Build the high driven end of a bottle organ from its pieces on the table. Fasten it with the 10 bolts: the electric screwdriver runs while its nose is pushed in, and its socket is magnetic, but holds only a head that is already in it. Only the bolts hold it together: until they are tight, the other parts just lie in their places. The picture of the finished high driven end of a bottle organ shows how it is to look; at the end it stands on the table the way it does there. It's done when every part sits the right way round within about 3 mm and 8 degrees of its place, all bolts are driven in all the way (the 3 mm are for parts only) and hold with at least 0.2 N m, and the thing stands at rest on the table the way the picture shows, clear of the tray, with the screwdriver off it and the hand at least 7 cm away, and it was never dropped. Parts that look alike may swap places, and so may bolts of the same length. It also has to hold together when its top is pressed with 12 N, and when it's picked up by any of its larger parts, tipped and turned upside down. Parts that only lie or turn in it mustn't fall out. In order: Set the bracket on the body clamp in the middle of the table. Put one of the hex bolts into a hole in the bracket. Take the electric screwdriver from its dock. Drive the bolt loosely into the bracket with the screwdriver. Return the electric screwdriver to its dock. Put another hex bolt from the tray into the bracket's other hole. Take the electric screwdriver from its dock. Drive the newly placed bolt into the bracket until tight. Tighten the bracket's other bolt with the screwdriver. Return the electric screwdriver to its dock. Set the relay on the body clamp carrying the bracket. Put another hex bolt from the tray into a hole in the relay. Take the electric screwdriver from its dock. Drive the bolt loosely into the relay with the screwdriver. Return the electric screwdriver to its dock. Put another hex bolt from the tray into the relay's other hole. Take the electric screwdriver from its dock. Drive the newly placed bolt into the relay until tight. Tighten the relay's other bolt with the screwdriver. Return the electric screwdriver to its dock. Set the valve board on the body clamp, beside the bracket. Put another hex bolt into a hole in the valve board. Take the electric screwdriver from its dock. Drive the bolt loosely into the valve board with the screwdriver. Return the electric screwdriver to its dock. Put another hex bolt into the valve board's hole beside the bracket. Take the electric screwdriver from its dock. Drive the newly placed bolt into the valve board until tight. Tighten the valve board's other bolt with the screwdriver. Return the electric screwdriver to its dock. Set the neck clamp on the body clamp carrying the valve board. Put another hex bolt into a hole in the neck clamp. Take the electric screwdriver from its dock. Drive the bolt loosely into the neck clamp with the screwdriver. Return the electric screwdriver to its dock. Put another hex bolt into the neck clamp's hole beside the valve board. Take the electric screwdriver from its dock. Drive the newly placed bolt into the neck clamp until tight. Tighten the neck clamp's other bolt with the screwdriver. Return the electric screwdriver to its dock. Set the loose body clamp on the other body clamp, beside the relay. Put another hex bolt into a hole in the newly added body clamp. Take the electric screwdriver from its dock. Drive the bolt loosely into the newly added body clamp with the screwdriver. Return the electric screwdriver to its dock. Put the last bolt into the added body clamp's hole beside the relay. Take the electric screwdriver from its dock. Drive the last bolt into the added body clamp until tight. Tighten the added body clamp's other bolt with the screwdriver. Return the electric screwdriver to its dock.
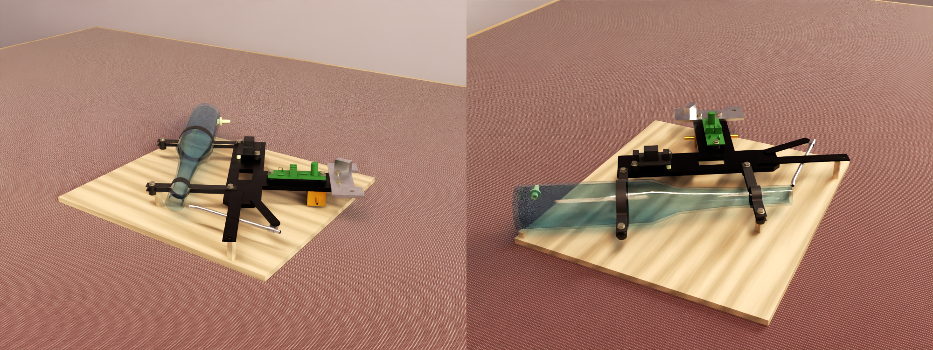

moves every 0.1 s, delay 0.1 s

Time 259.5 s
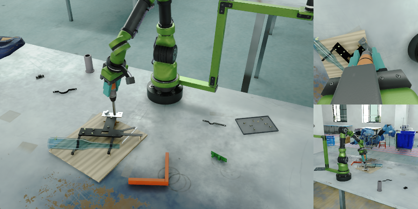C537 R457662484474595519559500581035e508567529

R500504501
hold
hold
R500504501
hold
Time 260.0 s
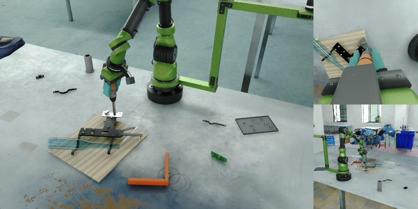C537 R457662484475595519559500581035e508567529

hold
hold
hold
hold
hold
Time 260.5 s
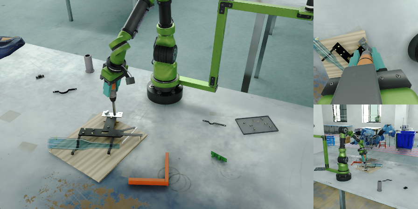C537 R457662484475595519559500581035e508567529

hold
hold
hold
hold
hold
